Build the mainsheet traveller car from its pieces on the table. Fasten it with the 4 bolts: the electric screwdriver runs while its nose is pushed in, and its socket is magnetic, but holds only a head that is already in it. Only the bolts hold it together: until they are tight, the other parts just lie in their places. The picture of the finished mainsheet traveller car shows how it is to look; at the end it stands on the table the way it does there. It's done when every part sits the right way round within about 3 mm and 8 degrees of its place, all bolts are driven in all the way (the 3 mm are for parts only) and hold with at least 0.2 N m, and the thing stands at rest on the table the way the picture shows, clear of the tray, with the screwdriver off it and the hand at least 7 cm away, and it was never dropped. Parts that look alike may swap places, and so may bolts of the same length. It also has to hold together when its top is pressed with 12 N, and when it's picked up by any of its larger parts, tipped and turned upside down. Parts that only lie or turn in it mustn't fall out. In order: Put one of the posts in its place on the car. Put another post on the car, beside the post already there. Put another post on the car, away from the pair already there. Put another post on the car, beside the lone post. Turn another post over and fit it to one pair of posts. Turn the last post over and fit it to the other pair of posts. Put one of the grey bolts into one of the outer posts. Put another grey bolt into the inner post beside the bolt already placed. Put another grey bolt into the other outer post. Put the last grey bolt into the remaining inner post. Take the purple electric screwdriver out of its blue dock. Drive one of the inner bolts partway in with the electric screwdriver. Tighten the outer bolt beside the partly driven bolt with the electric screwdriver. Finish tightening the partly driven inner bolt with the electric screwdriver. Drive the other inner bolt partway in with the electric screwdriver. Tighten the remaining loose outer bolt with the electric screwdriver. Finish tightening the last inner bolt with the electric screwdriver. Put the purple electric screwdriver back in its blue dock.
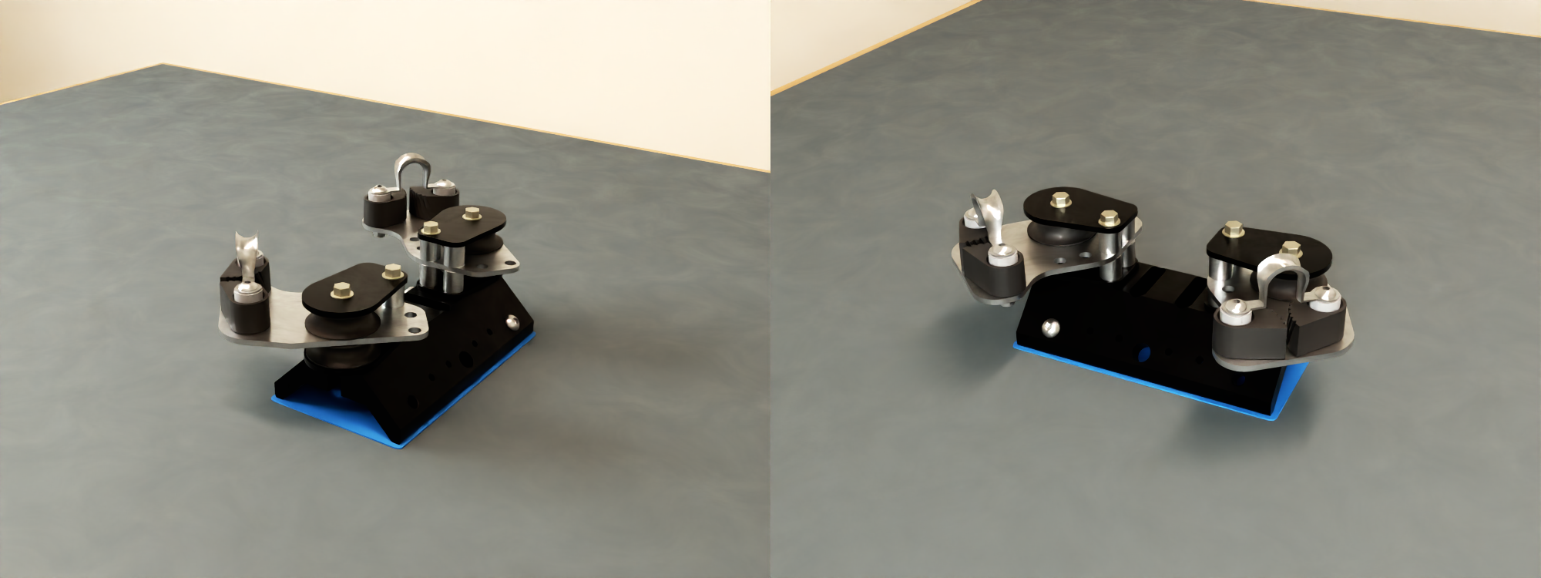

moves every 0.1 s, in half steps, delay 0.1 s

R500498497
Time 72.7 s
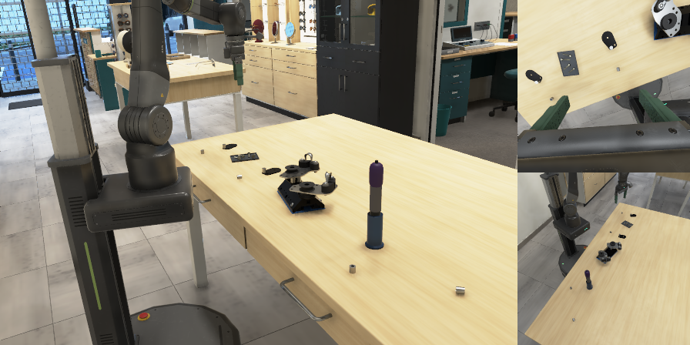C520 R477569669500600499515499401110e424475601

hold
hold
R499500498
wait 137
B501501504
B504503515
B509506532
B513508548
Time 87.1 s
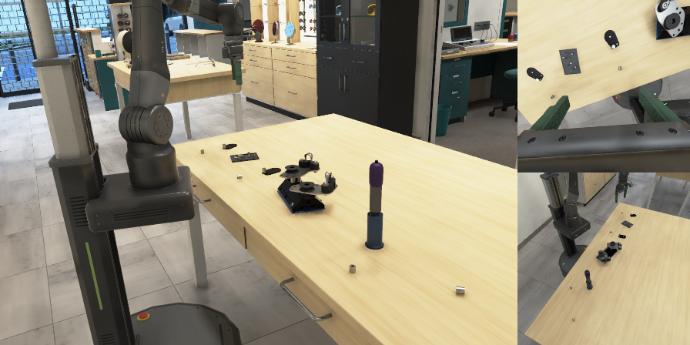C520 R475569672500600500518500402110e424475602

B516510558
B516512562
B516512560
B514510552
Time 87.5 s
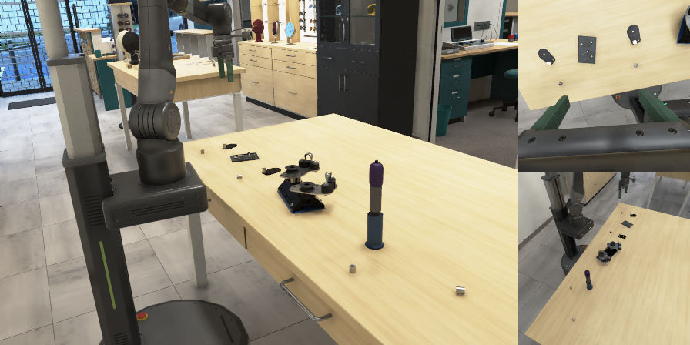C520 R463569690500600500535499406110e425475612

B511507540
B506504523
hold
hold
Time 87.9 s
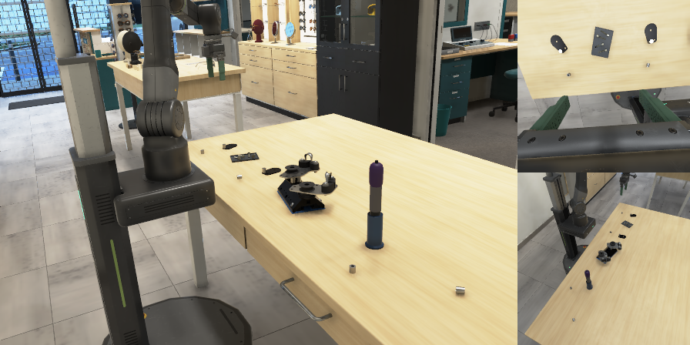C520 R454569700500600499545499410110e424475619

hold
hold
hold
hold
hold
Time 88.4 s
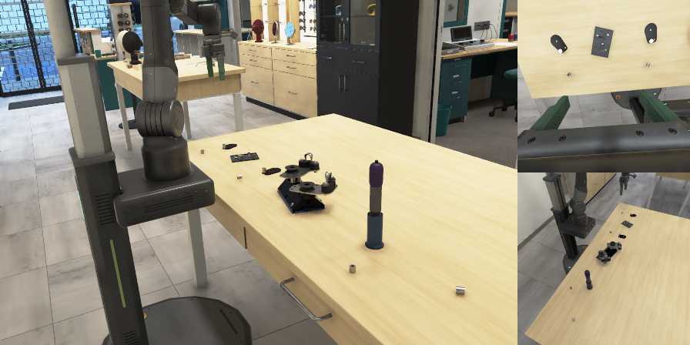C520 R454569699500600500544499410110e424475619

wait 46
R500494497
R500486500
R492480509500502500500
R477480526
R465496543500504500500
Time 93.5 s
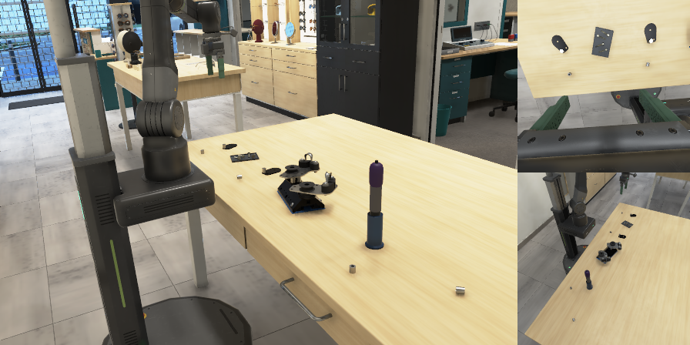C520 R454567700500600500544499410110e424475619

R457522555500506500500
R455546559500506500460
R455564556501504502460
R458576549501504502460
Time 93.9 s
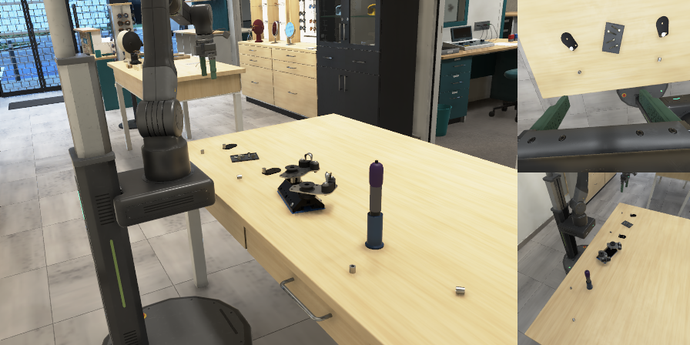C520 R443573714501600499540499408110e422480633

R461580544
R466584540502502499460
R470588539503504500460
R473590534501504502472
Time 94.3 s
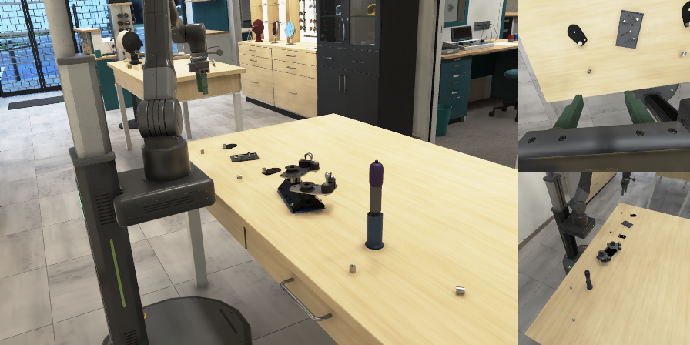C520 R435591724501600499538499407047e419487647

R477590526
R481592521502502499500
R485592517
R487594516501502502500
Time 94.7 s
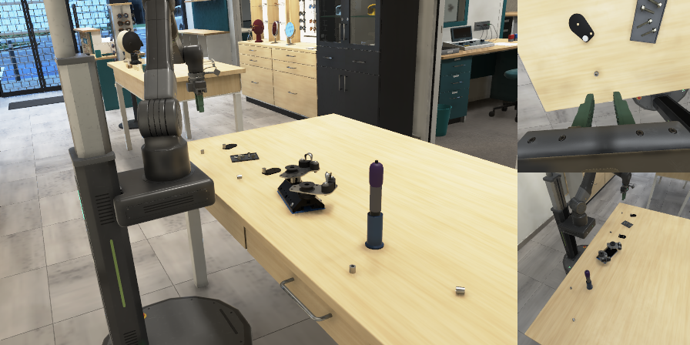C520 R430612730501600499536499407029e416496661

R490596513
R493596508
R495594504
R496584501502502499500
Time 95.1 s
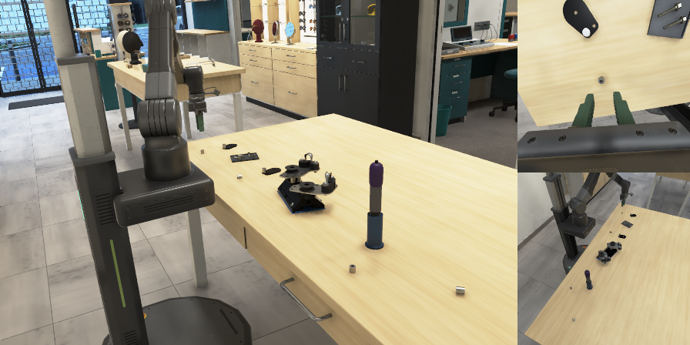C520 R428634733500600499535499406029e415508673

R497566500
R500548497
R502530499
R502518499
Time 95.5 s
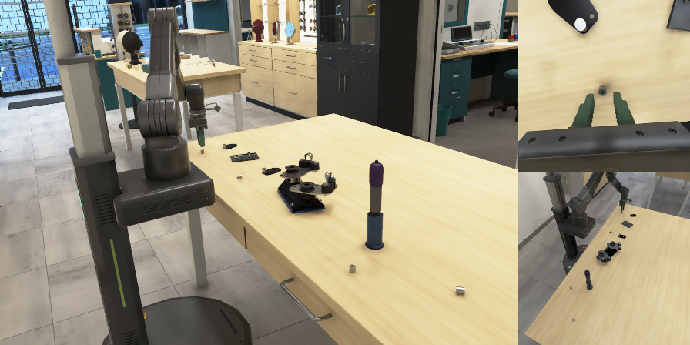C520 R428647733501600499535499406029e414514678

hold
hold
hold
hold
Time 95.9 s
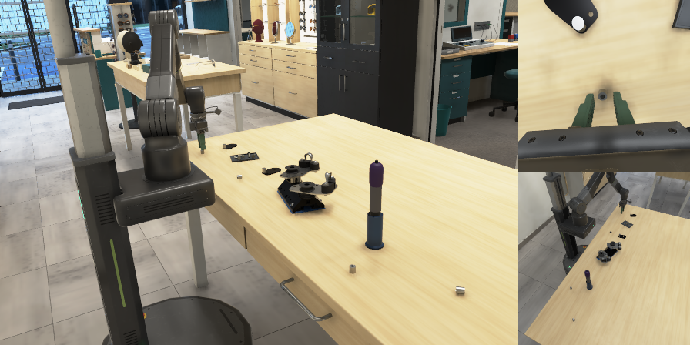C520 R428649733501600500535499406029e414516679

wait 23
R499500498
R497506500
R497512500501498502500
R500514500
R503512500500500500500
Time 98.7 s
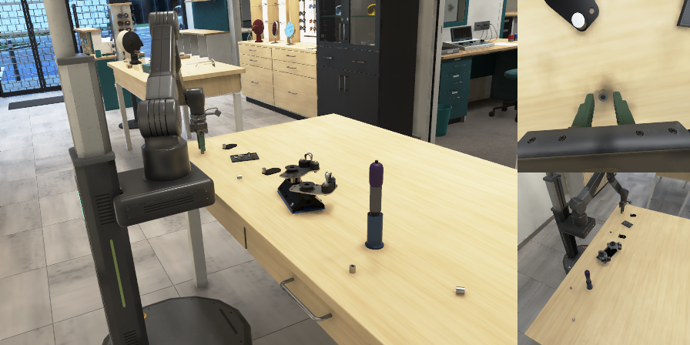C520 R427652733500600500535500406029e414517681

R502506499
hold
R499498498500500500470
hold
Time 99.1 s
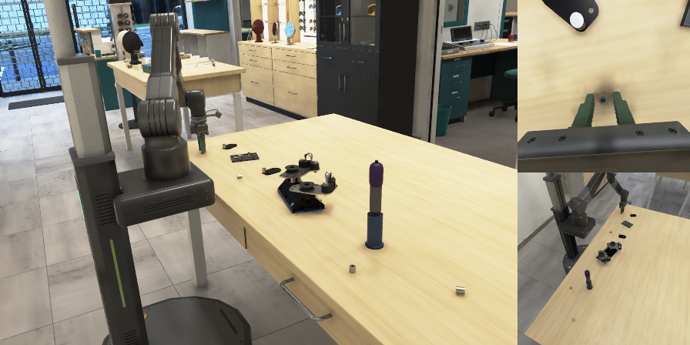C520 R427652734500600500535500406029e414518681

hold
R500500497
hold
hold
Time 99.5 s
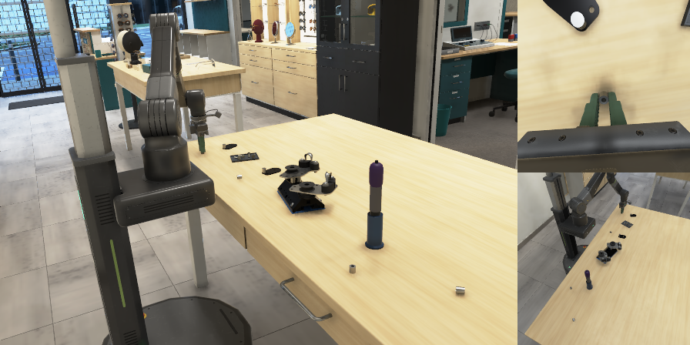C520 R427653734500600500535500406014e414518681

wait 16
R502496499
R502486499
R502472499
R505454491
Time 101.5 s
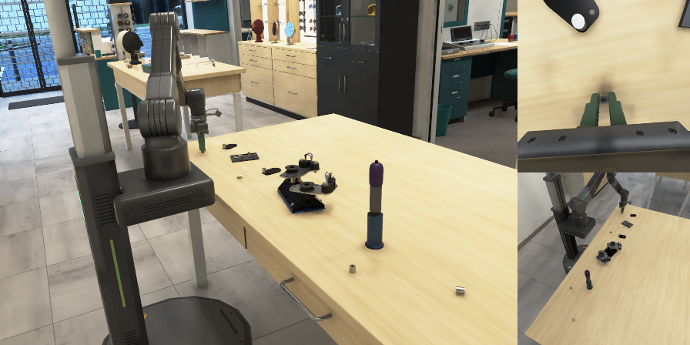C520 R428651734500600500535500406014e414518681

R514442479
R529436459500500503500
R543438442498500504500
R553444432498500504500
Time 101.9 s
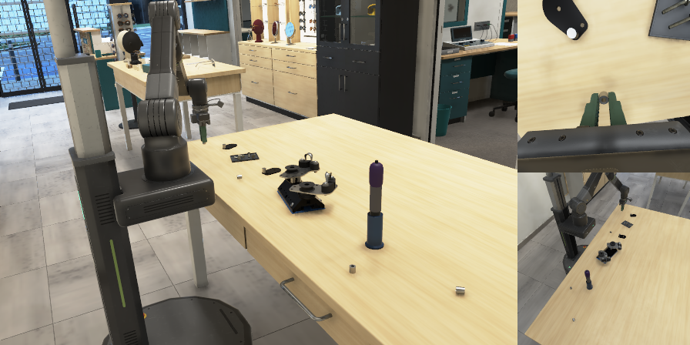C520 R432638727499600500535500406014e417508673

R555454428
R558462425498500501500
R560468421497500503500
R561472416
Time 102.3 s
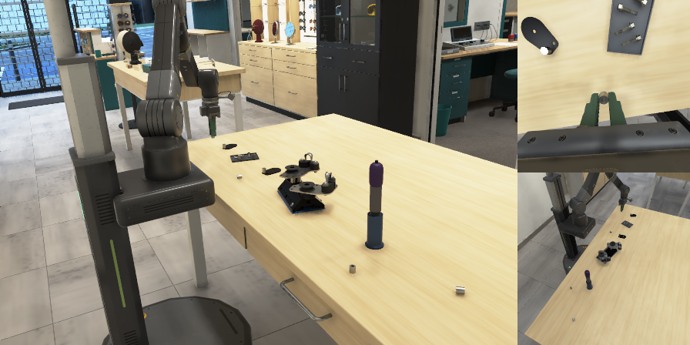C520 R447628709496600499535500406014e427495659

R559474414500500503500
R558474415498500504500
R557478418
R560484421498500501500
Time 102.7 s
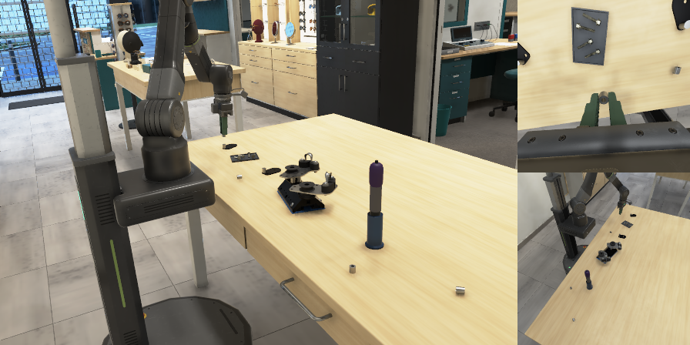C520 R458623693494600498535500406014e433489650

R561486420498500501500
R563486419497500503500
R563488416
R562490417498500501500
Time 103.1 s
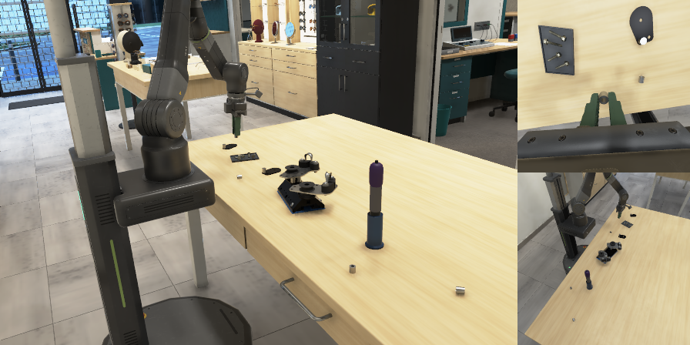C520 R472620676492600497535500406014e440485640

R560490418498500501500
R560492418498500501500
R562494417498500501500
R563496416497500503500
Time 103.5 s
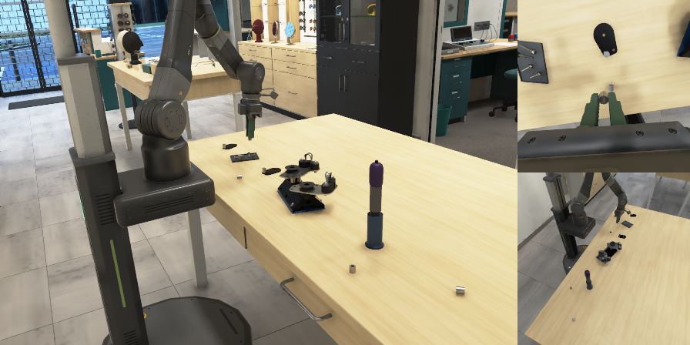C520 R487618655489599497535501406014e450483629

R563496416497500503500
R565498418498500501500
R565500418498500501500
R562504417497500503500
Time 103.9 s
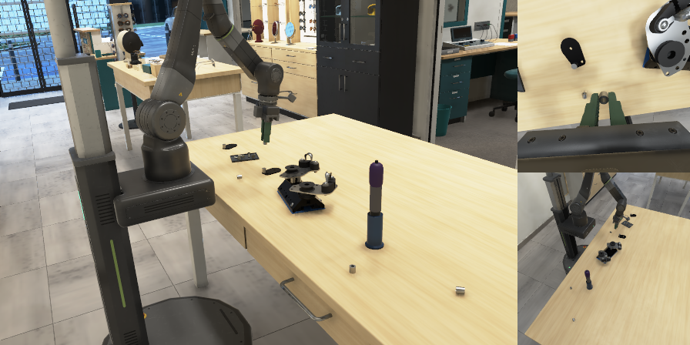C520 R502618637487599496535501406014e459484622

R562508417497500503500
R561512420497500503500
R554518426
R542522441498500501500
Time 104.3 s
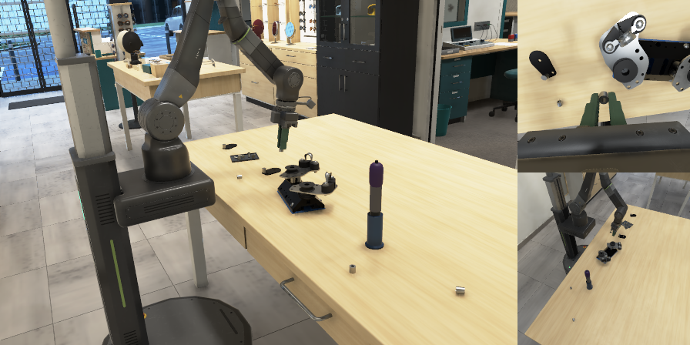C520 R514621620484599495535501406014e470487616

R530526458498500501500
R517524479
R506518495
R500508500
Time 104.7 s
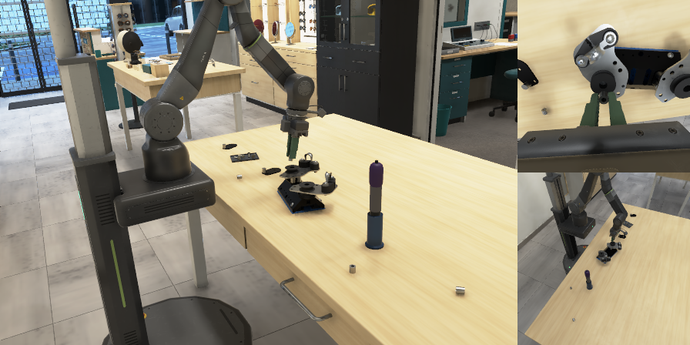C520 R519626614484598494535500406014e477491615

hold
hold
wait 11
R499500498
R498506501
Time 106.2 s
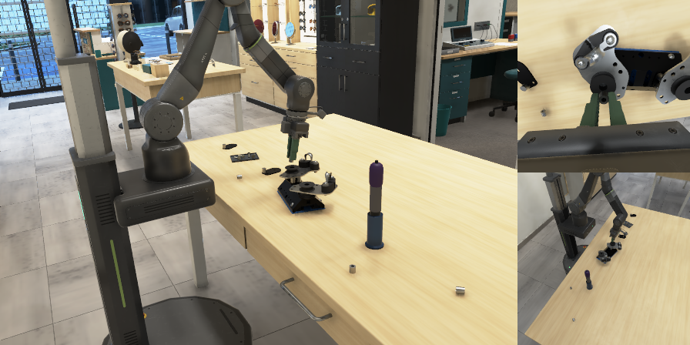C520 R519626614484599494535500406014e477491615

R500512503498500501500
R500514503
R498514501
R499508498
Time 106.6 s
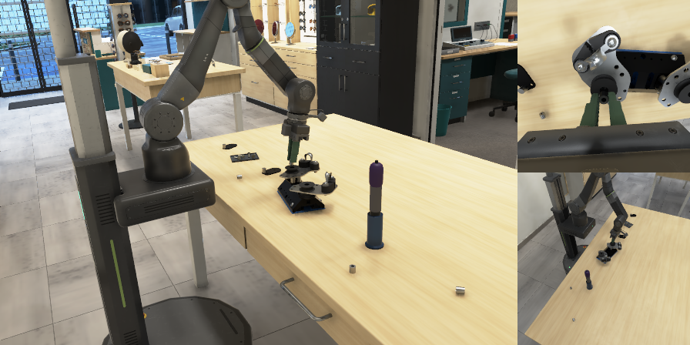C520 R519629615483598493535500406014e480493617

hold
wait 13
R497500500
R497502500
R499506498
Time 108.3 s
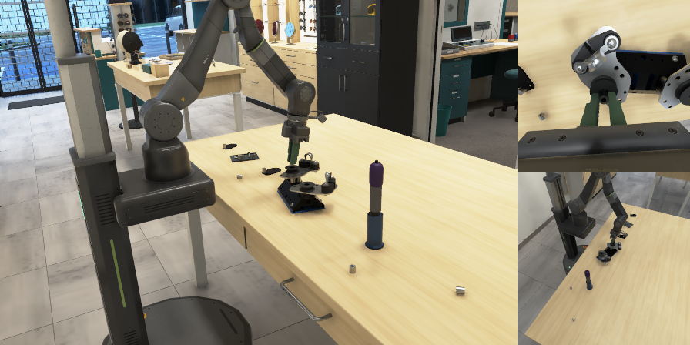C520 R519630615483598493535500406014e480494616

R500506500502500499500
R500504500
R500502500
hold
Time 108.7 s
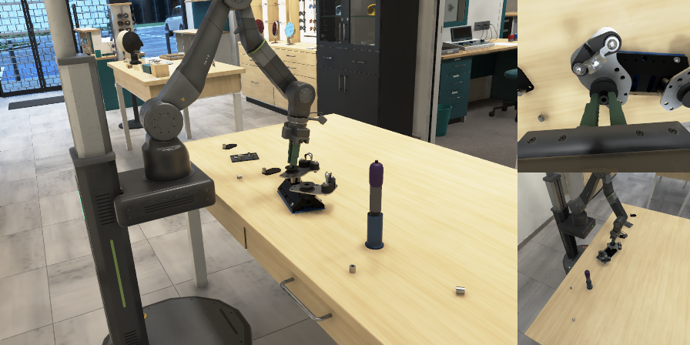C520 R519631615484598494535500406014e481494617

R501500502
R503500500
R503500500
R503500503
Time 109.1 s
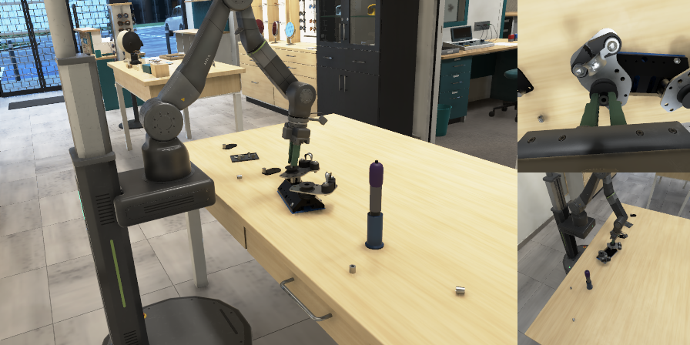C520 R520632615483598494535500406014e482495617

R503502503500500497500
R503502500502500496500
R500502500504500492500
R500502500504500489500
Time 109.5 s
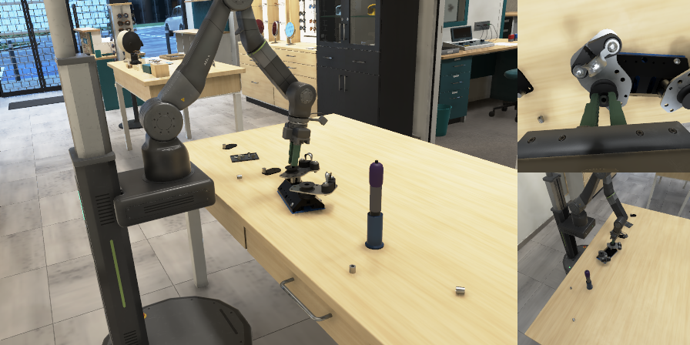C520 R520632615484598494535500406014e482495617

R498500501504500489500
R497500500504500489500
R497500500504500492500
hold
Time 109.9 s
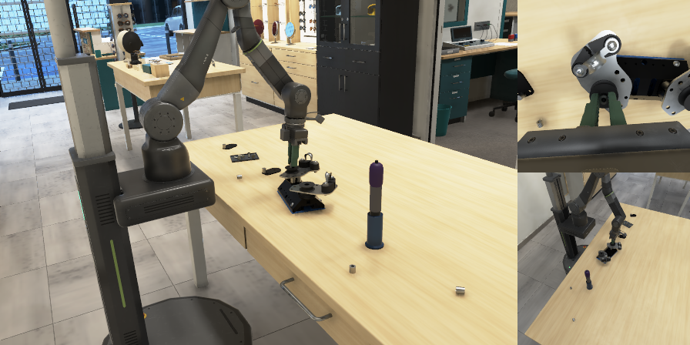C520 R520632615493600497535500406014e479493616

hold
hold
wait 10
R497498500500500497500
R497500500502500490500
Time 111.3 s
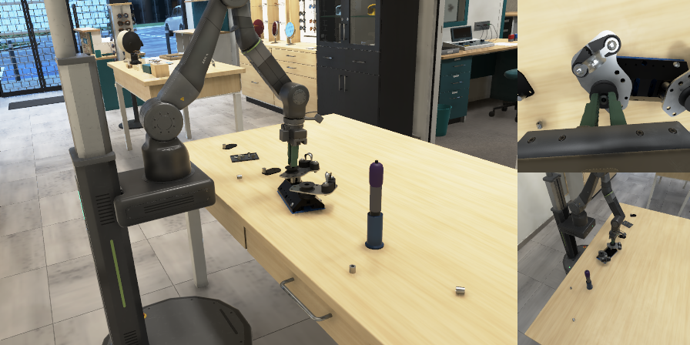C520 R520632615494600498535500406014e479492616

R497500500504500486500
R497500500506500485500
R497502500504500486500
R497502500
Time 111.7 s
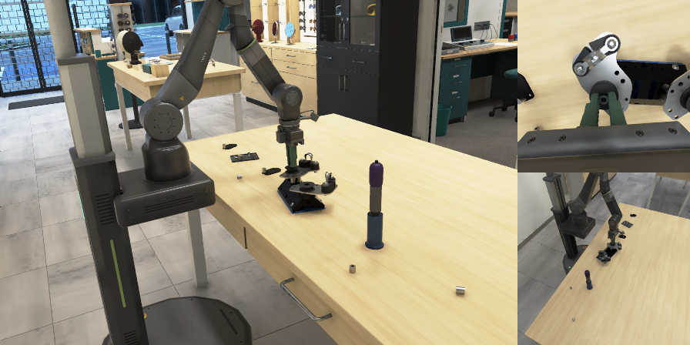C520 R520633615503600501535500406014e477491615

R497504500
hold
R497502500
hold
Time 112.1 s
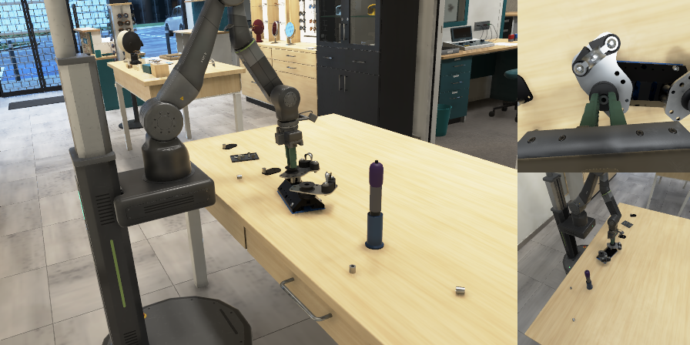C520 R520634615505600501535499406014e477491616

hold
hold
hold
R497498500500500500515
R497498500500500500509
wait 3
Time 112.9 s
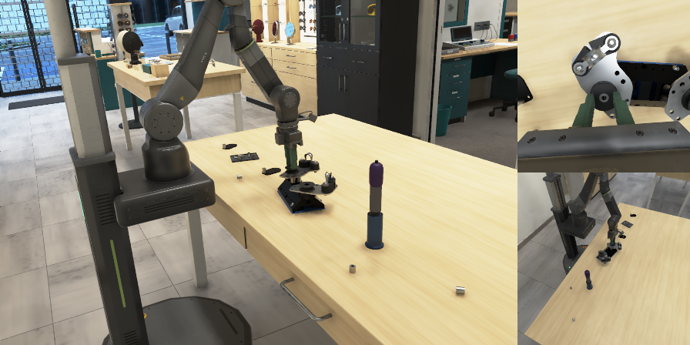C520 R519634615505600501535499406029e477491616

hold
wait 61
R499494498
R497486500
R491474505500500503500
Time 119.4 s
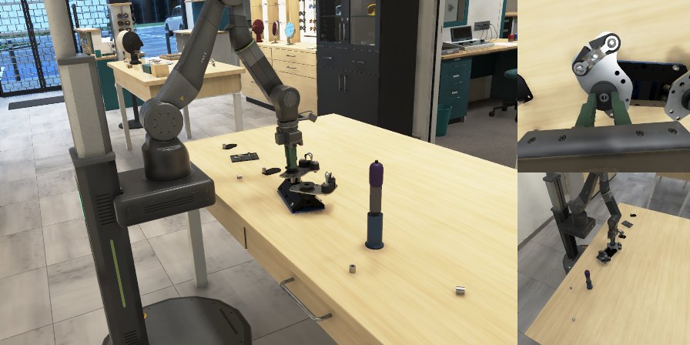C520 R519633615505600501535499406023e476490615

R480462513498502510500
R461460528494502518507
R435470550491504527500
R419484565489504532500
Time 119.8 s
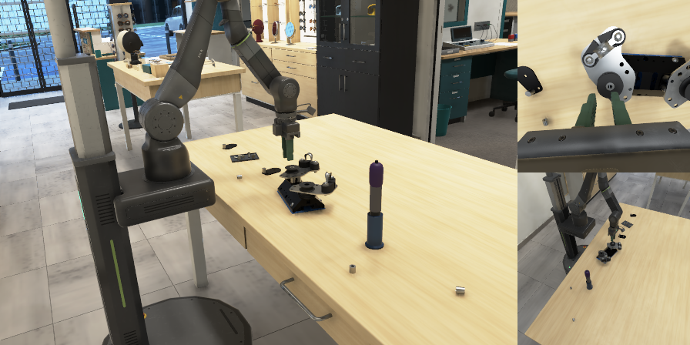C520 R513625619495600498534500406023e468487617

R414498569489504534500
R414510569489504534500
R416518568491504533500
R416526565492504532500
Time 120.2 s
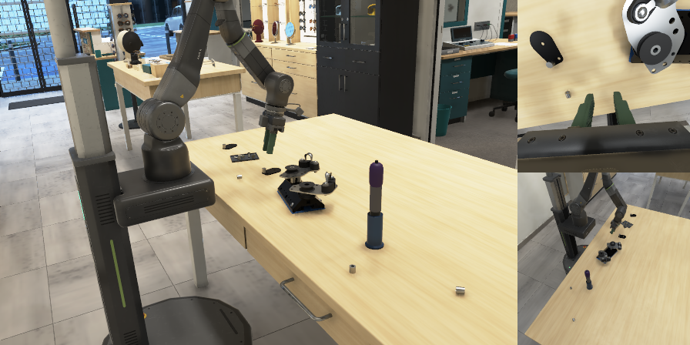C520 R497625632474596491531499405030e467489626

R418536558492504532500
R426548552492504532500
R437558543493504529500
R452562533495504522500
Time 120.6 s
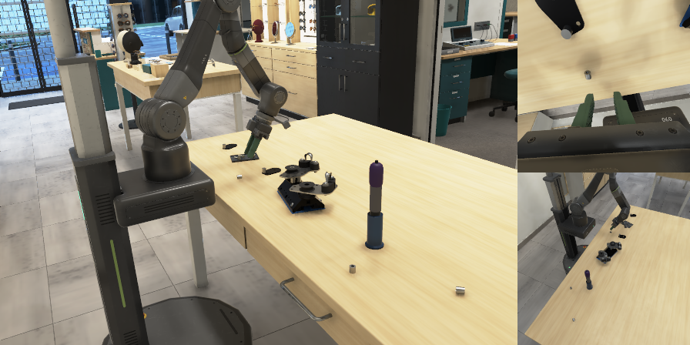C520 R478634647450585484529499404030e472501645

R469558519497502515500
R486548508500502510500
R495536504501502504500
R498522501
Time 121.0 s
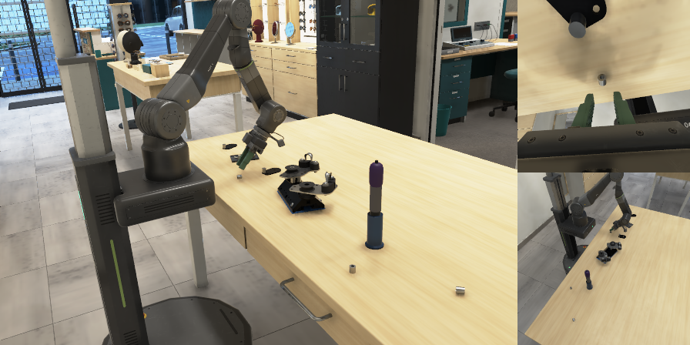C520 R473646651441579483527500404030e479512653

R499508498
hold
hold
hold
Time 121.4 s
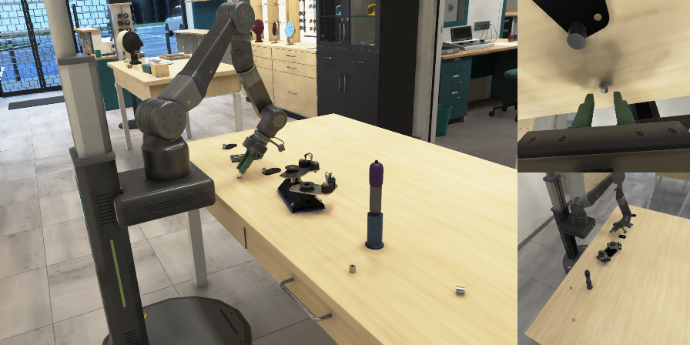C520 R473648651441579483527500404030e479513653

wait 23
R499500498
R499506498
R500512497
R500518497
R499518498
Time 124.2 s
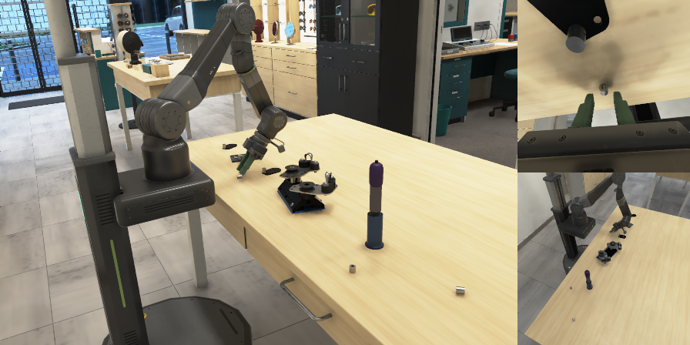C520 R473650651441579483527500404030e480515654

R499516498
R497514497
hold
hold
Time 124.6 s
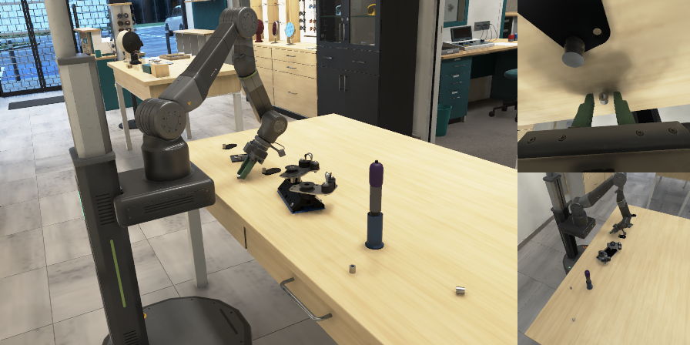C520 R473653651441579483527500404030e482518656

R499500498500500500470
hold
hold
hold
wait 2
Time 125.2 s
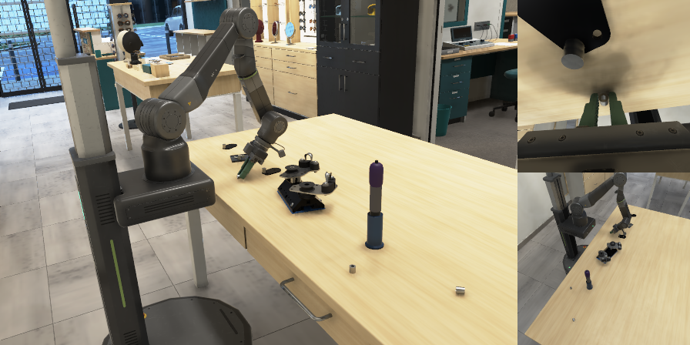C520 R473654651441579483527500404014e482518656

hold
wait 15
R499490498
R499480498
R502464496503498495500
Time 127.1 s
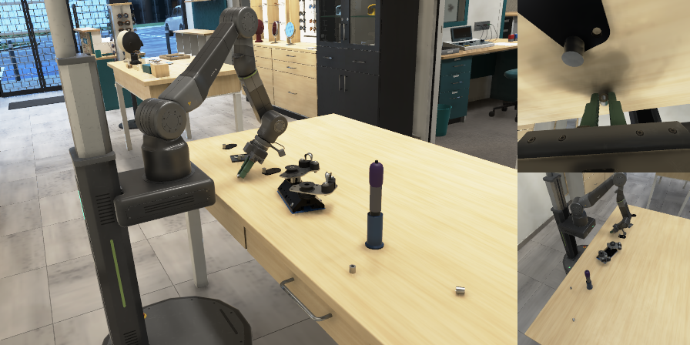C520 R473652651441579483527500404014e481517655

R504448492505494491500
R512440486510492484500
R519440479518490478500
R527446470520488474500
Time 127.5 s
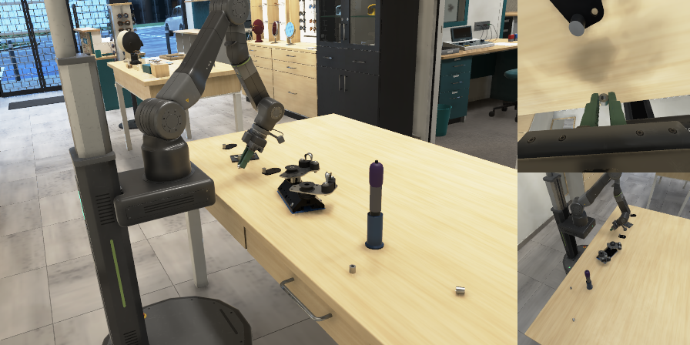C520 R475641649449585486531503405014e475506649

R534454465519488472500
R537462463519488472500
R536466461519488472500
R537470460520488471500
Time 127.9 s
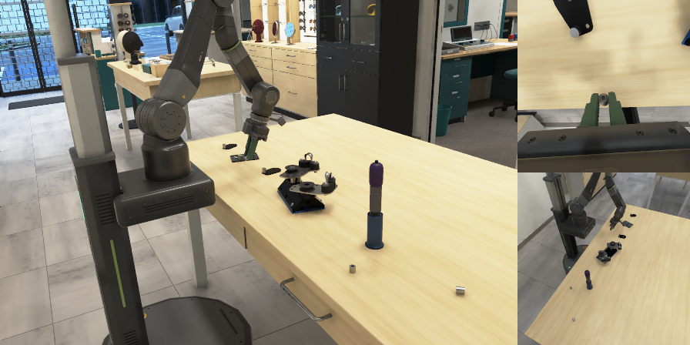C520 R482632641469595497541510410014e466492634

R536474458520488471500
R537478457519488472500
R539480459519488472500
R538484462520488471500
